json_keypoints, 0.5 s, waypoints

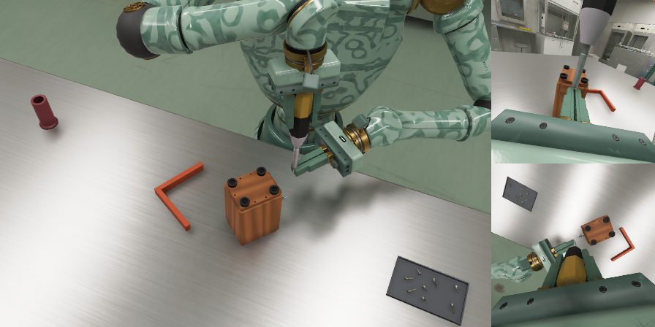R 444 -19 305, 12 6 -99, 39 -92 -1, 33. L 435 -11 151, 57 -81 -13, -82 -58 0, 2. Base. Camera 1066 -32 933, -62 -9 -78, -14 99 0
{"right": {"points": [429.3, -25.8, 423.9, 433.4, 5.7, 305.1, 454.2, -43.5, 304.8]}, "left": {"points": [365.9, 85.9, 166.9, 425.7, -17.5, 150.7, 443.3, -5.0, 150.8]}, "base": [0.0, 0.0, 0.000]}

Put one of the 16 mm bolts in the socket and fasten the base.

{"right": {"points": [429.3, -25.1, 416.5, 439.6, -9.5, 297.5, 447.4, -28.0, 297.5]}, "left": {"points": [366.5, 85.5, 157.8, 427.5, -18.3, 152.9, 443.8, -6.8, 153.0]}, "base": [0.0, -0.2, 0.000]}
